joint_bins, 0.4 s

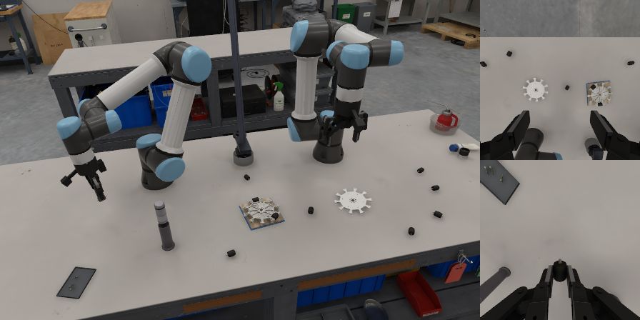R joints -64 -24 134 107 85 0, 321 -606 169, 5 10 -99, -90 -42 -9, 20. L joints 7 -3 88 85 90 7, 511 231 378, 0 0 -100, 0 -100 0, 85. Camera 1388 -263 958, -82 14 -56, 20 98 -4

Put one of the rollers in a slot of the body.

176 121 121 116 116 167 0 128 128 128 128 128 128 255
